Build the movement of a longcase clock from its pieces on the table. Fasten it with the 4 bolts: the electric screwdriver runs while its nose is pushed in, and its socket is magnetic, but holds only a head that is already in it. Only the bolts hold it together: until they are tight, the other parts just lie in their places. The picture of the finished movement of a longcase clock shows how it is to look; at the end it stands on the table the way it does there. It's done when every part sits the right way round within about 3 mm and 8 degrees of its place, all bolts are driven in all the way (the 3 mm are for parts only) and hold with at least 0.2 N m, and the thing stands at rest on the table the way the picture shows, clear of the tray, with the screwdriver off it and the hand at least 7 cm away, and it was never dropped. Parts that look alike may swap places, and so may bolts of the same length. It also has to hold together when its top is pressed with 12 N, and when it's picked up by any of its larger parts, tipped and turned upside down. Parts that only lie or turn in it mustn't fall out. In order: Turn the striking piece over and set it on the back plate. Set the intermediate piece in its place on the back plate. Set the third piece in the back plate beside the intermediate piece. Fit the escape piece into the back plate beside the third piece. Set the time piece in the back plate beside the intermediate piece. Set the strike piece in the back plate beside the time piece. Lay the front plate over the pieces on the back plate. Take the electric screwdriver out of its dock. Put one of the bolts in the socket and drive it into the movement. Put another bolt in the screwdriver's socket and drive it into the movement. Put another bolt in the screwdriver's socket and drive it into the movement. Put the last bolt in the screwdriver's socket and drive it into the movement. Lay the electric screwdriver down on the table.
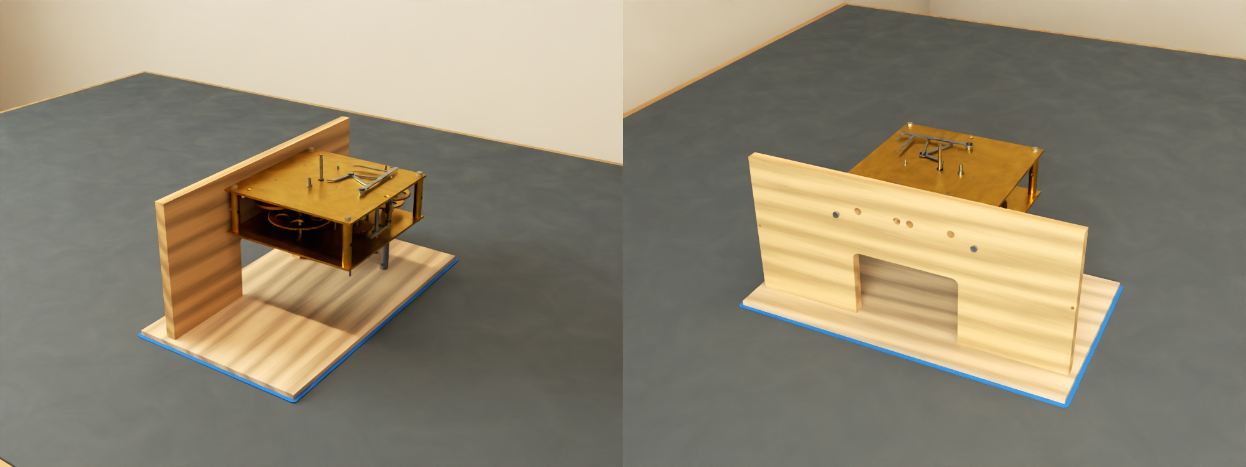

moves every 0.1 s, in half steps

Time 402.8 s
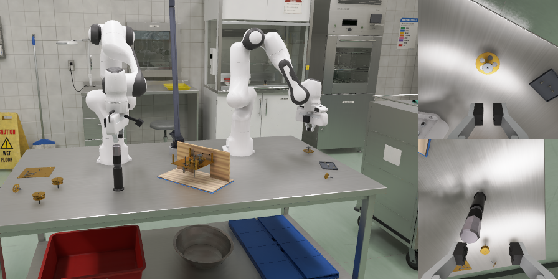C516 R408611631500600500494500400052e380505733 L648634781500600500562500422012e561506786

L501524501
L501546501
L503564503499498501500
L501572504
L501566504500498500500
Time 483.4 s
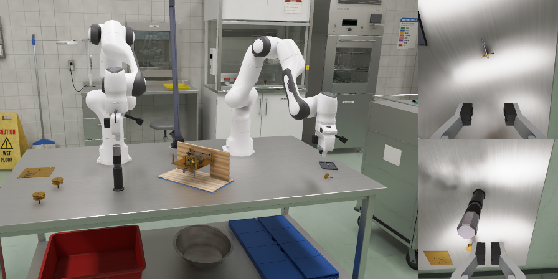C516 R407611631500600500518500402007e380505733 L640640682500600500503500400038e581517754

L551522505500454500500
L537514504499468499500
L518506502499484499500
hold
L500502500500500500500
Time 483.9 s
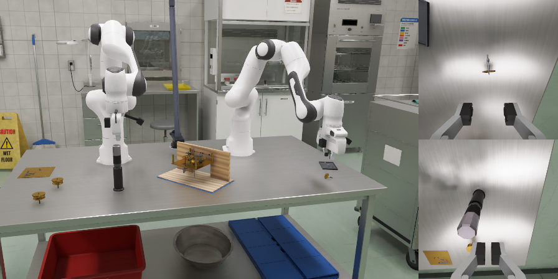C516 R407611631500600500518500402007e380505733 L647643682500600500524500403038e585520752

hold
hold
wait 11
L500514500500498500500
L499532499500496500500
L497558500500492500500
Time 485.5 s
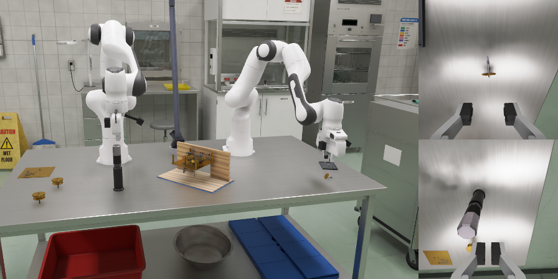C516 R407611631500600500518500402007e380505733 L647647682500600500525500403038e587522750

L497570500500490500500
L499572501500492500500
L500560500500494500500
L497542497499496499500
L499530499
